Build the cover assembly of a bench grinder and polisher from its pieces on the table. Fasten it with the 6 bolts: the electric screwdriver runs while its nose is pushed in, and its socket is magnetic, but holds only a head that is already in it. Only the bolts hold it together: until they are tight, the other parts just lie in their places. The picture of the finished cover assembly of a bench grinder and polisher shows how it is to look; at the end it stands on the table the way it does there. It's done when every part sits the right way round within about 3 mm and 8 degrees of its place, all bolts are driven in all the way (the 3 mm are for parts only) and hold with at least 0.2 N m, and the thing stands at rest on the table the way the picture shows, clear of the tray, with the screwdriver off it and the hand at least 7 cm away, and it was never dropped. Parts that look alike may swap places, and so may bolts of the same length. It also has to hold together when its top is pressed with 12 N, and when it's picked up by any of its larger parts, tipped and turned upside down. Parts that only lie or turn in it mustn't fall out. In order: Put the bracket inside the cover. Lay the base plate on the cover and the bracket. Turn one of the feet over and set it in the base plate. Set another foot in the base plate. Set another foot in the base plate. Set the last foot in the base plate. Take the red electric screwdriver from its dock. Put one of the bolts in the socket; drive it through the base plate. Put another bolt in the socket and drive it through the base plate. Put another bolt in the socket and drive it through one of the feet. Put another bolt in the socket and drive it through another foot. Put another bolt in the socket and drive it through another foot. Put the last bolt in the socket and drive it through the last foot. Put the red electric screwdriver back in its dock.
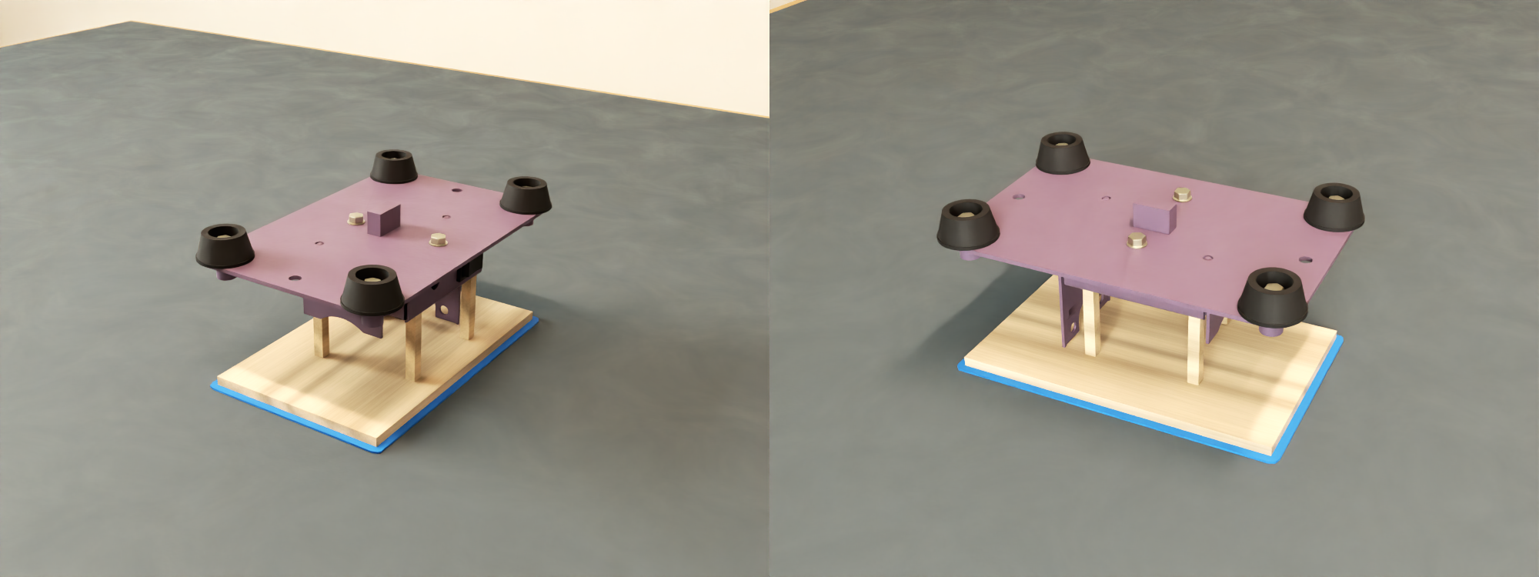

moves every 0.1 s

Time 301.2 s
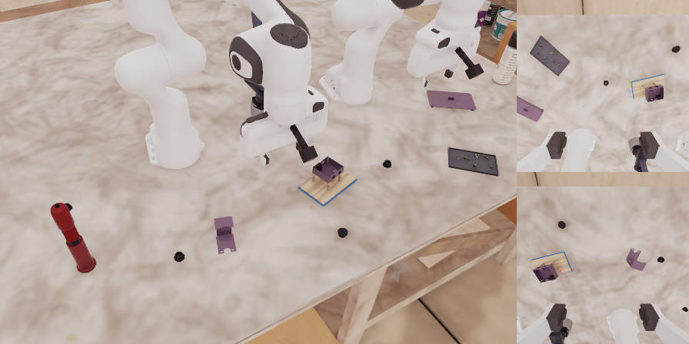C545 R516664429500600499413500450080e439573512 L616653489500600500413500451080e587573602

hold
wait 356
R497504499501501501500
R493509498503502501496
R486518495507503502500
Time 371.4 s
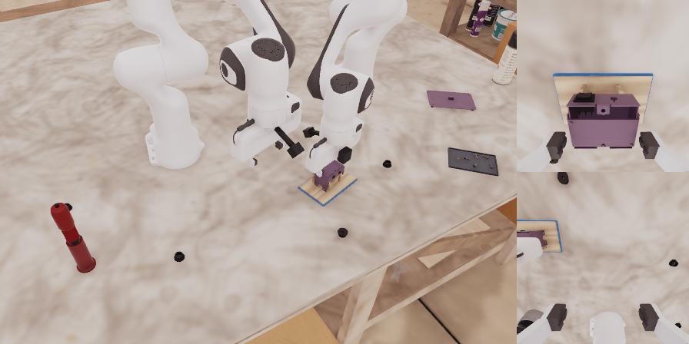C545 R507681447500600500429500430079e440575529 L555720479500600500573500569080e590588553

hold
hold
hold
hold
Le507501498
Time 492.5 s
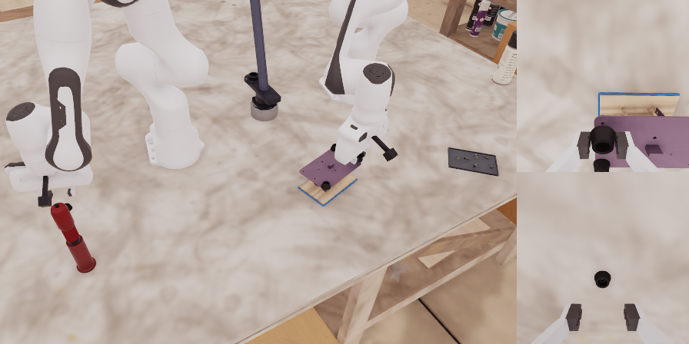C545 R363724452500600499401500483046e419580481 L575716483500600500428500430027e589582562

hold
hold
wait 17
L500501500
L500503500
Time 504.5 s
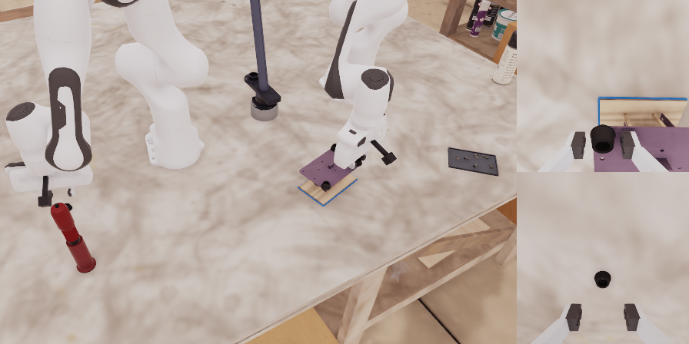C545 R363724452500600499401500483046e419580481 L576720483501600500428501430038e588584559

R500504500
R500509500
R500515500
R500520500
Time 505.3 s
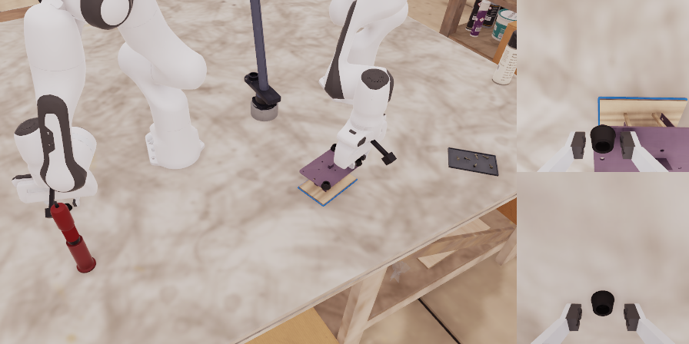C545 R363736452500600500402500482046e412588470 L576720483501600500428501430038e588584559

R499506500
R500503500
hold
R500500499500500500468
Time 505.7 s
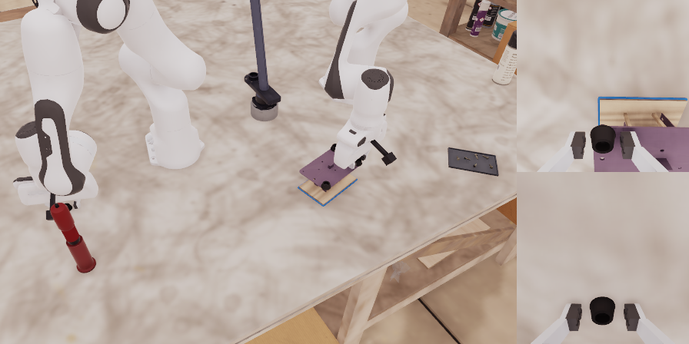C545 R363738452500600500402500483046e411589468 L576720483501600500428501430038e588584559

hold
hold
hold
hold
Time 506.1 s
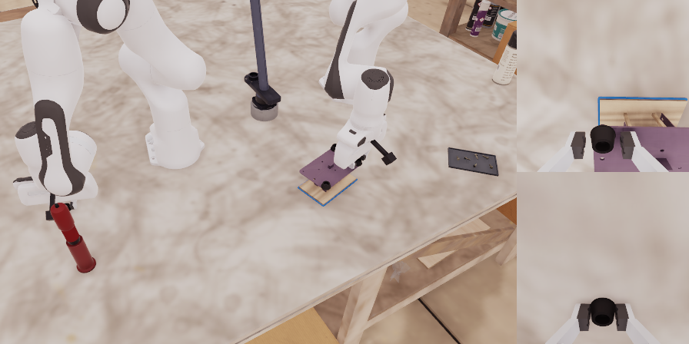C545 R363738452500600500401500483026e411590468 L576720483501600500428501430038e588584559

hold
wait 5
Re488497512
hold
R500500501
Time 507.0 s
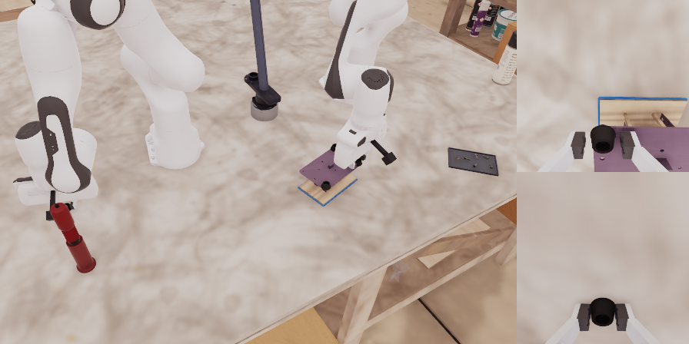C545 R363738451500600500402500482026e408589471 L576720483501600500428501430038e588584559

hold
R500500501 L500500500
hold
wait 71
R500499500 L500499500
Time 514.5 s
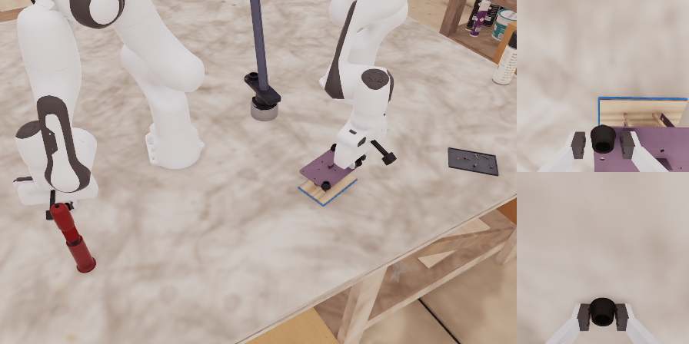C545 R363738452500600500401500483026e408589471 L576720483501600500428501430038e588584559

R500495500 L500497500
R499488500 L499493500
R498481500 L499487499
R501475500 L502480500
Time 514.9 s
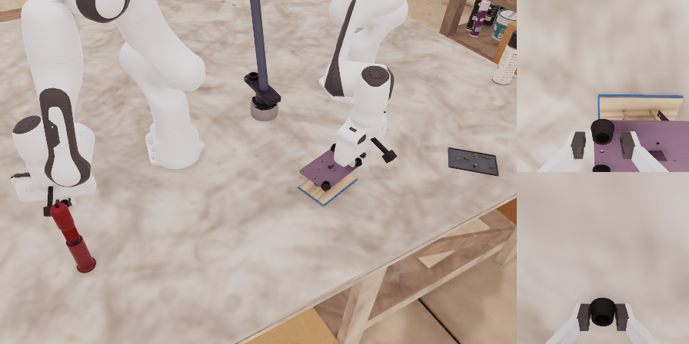C545 R363733452500600499401500483026e412585475 L575717483501600500428501430038e588582562

R505470498 L510475504
R512468495 L522476509
R521471491 L536482513
R529473488 L545488516
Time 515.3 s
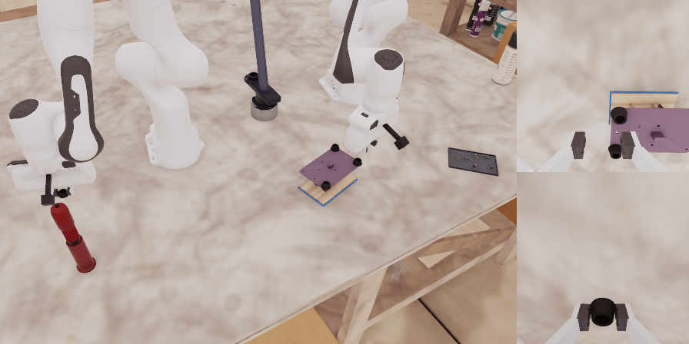C545 R368720450500600500401500483026e420577490 L584707487501600500428501430038e591578572

R535472486500499499500 L548490518
R538469484 L547491519
R539467484 L547491520
R538466484 L547491520
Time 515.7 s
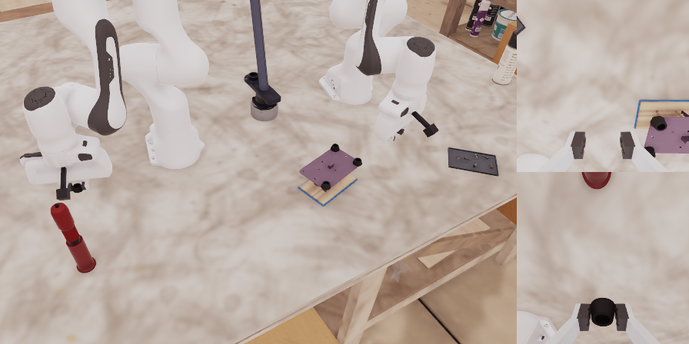C545 R384707443500600500402500483026e423574515 L605703496501600500428500430038e594575582

R538467483 L548492520
R539468482 L546493519
R539468482 L541492518
R539468483 L533493515
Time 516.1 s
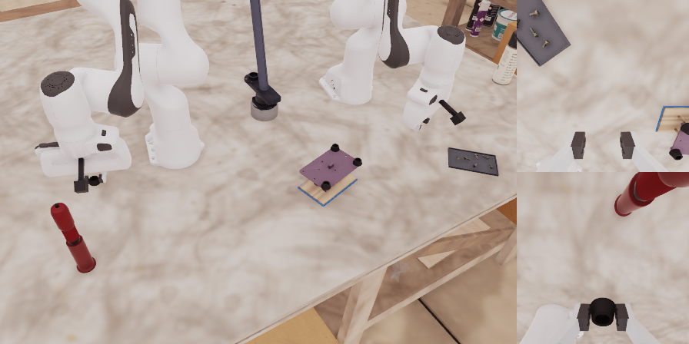C545 R401693436500600499401499483026e426576531 L625700504501600500428500431038e596574589

R540469484 L522496510
R542473486501500498500 L512498505
R544478490 L505499502
R546483495
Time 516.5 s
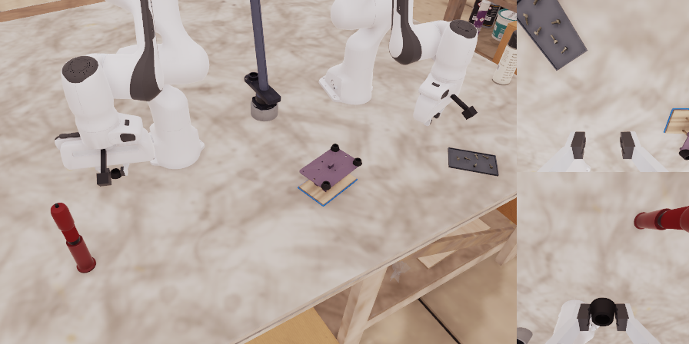C545 R419682431501600500401501483026e426578538 L631698507501600500428501430038e597573592

R548487499
R550491503500499499500
R552494504
R554495505
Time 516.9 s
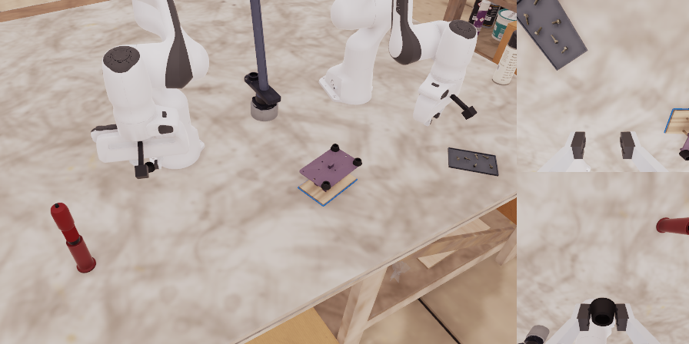C545 R440677432500600500401500483026e425579541 L631699507501600500428501430038e597573591

R554497506
R553496505
R553495504
R553495505
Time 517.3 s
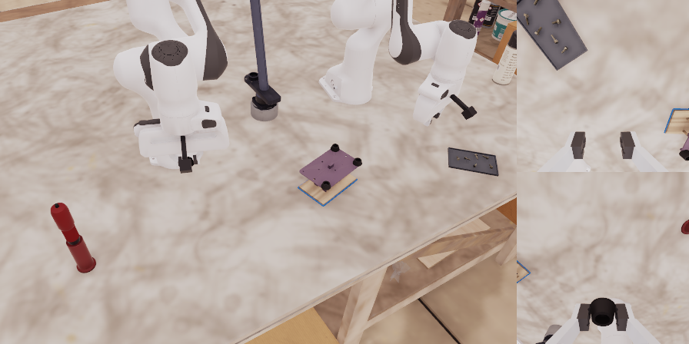C545 R463676435500600500401500483026e425578538 L631699507501600500428501430038e597573591

R553497507
R551500510500499498500
R549505514
R546511518
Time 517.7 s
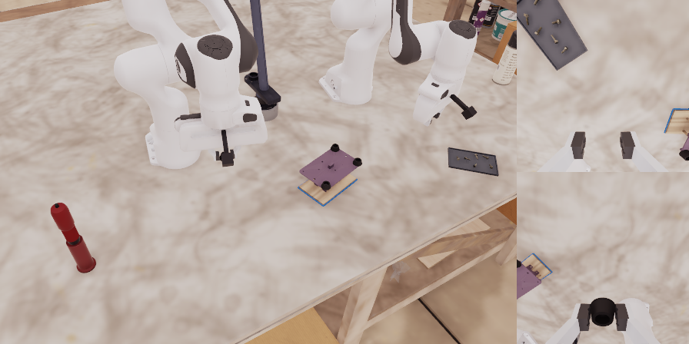C545 R485676440501600499402501483026e427576533 L631699507501600500428501430038e597573591

R543518521
R540523523
R538527526
R537528527501500498500
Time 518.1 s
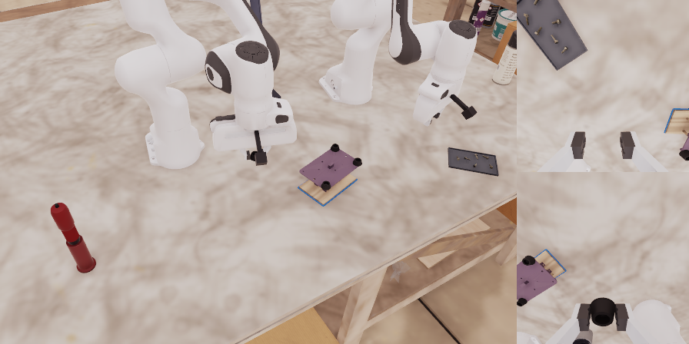C545 R502685450501600499402501483026e432574526 L631699507501600500428501430038e597573591

R537528526
R537528526
R537527527
R536528528
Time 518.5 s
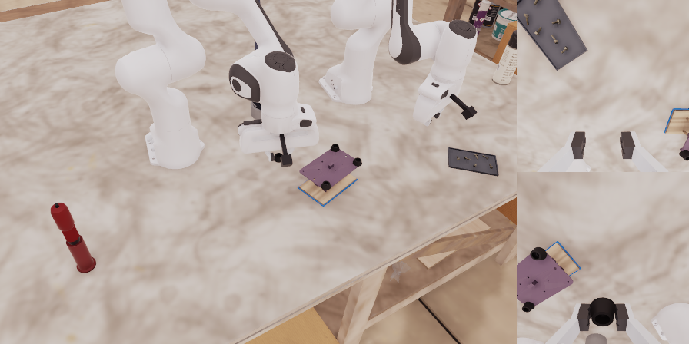C545 R517696462502600500401502483026e442573516 L631699507501600500428501430038e597573592

R537530529
R536530528
R528528522
R519525515
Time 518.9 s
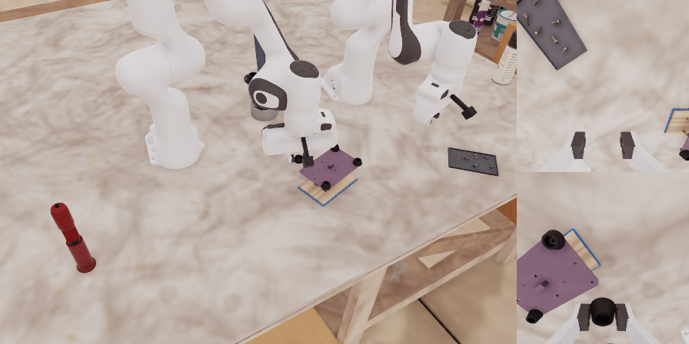C545 R531708473502600500401502483026e455576503 L631699507501600500428501430038e597573591

R510522508
R505517503
R502512500
R501507500
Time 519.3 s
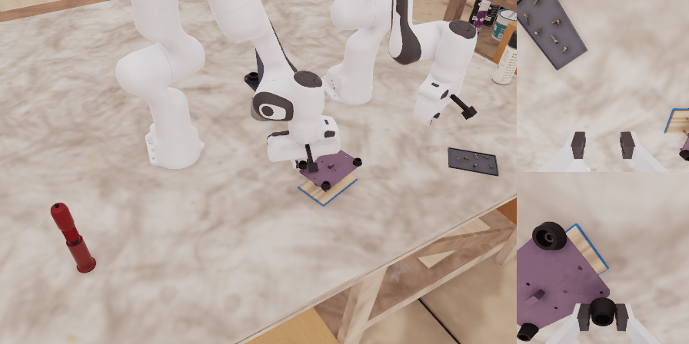C545 R534716475503600500402503483026e461579495 L631699507501600500428501430038e597573591

hold
hold
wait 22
R500501500
R500502500
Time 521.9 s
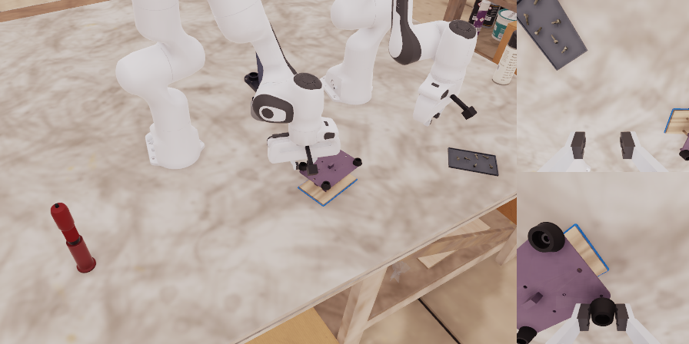C545 R534717475503600500402503483026e461579494 L631699507501600500428501430038e597573591

R501503500
R502504499
R501506499
R501506500
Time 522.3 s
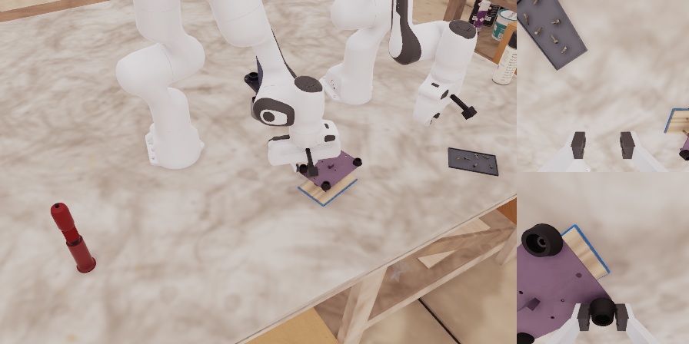C545 R534719474503600501402503483026e463580493 L631699507501600500428501430038e597573591

R501505500
hold
R500501500
R500501500
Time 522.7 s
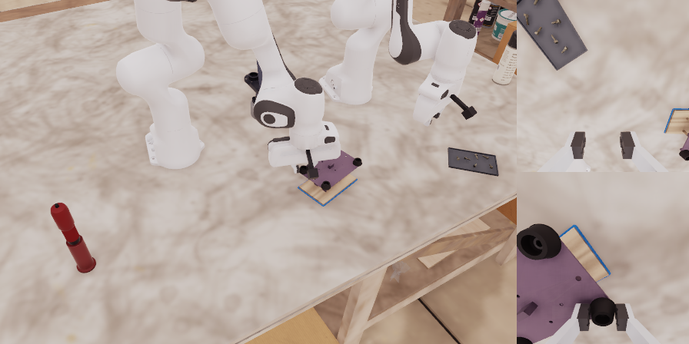C545 R534720474503600500402503483026e464581491 L631699507501600500428501430038e597573591

hold
R500500500500500500515
R500500500500500500511
hold
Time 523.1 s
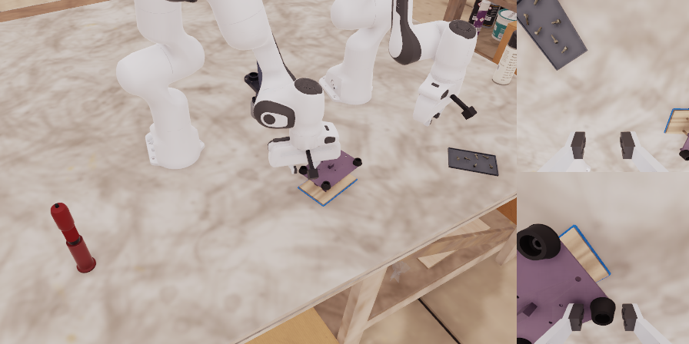C545 R534720474503600500402503483041e464581491 L631699507501600500428501430038e597573591

hold
hold
hold
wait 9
Re502499505
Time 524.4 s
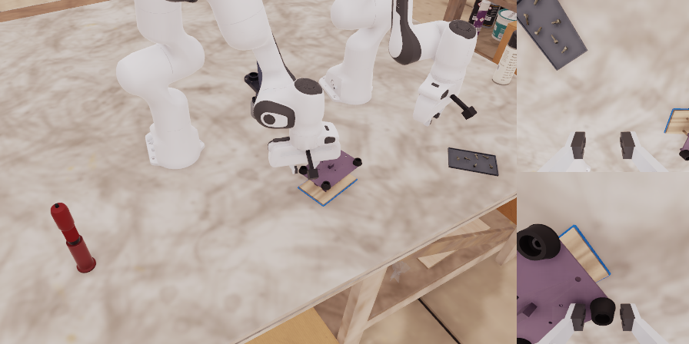C545 R534720474503600500402503483037e464581491 L631699507501600500428501430038e597573591

hold
hold
hold
hold
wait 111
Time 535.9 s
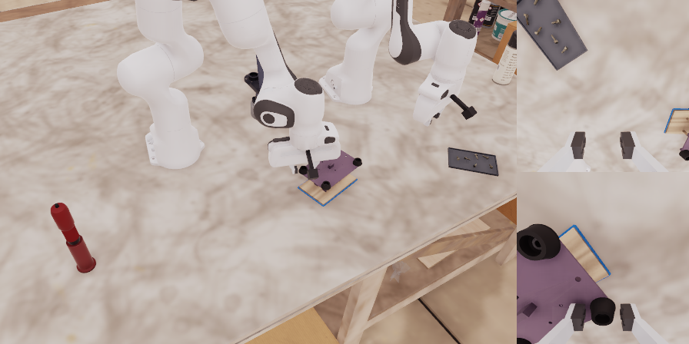C545 R534720474503600500402503483037e465581493 L631699507501600500428501430038e597573591

L501501500500500499503
R500498500 L505503500500499499500
R500495500 L510506500500496500493
R500488500 L518511500500493501500
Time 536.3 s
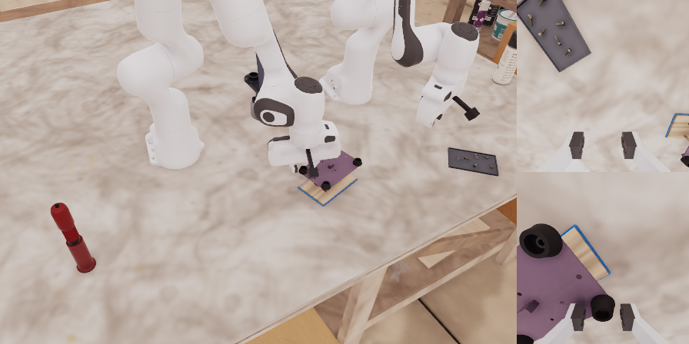C545 R534719474503600500402503483037e464580493 L634700507502600500431501428034e598574590

R499482500500500500504 L525516499500490500484
R493476497 L533521499500487500500
R484472492500499500500 L537524498499485500492
R473473483500498500500 L539525498499484500500
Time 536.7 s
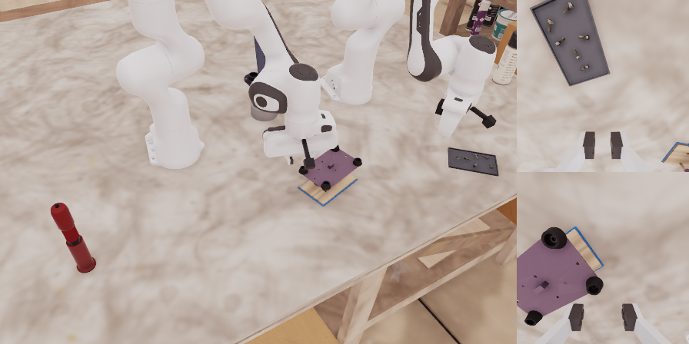C545 R530708472504600500402504481041e455576502 L648710507501600500447501415017e604577578

R464476477500497501500 L539525499500484500494
R459479476500497501500 L539526498500484500500
R458480477500497501504 L538525498499484499500
R459481476500498501500 L534522498499486499500
